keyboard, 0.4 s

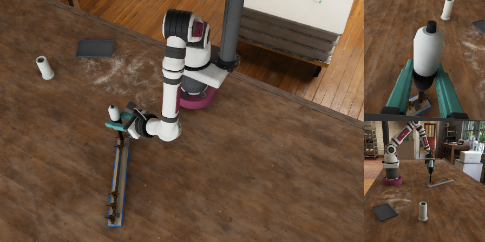R -224 946 630, -75 48 45, 51 -1 86, 30. Camera 1848, -1 84 55, 100 1 0

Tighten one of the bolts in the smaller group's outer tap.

> s1 x30
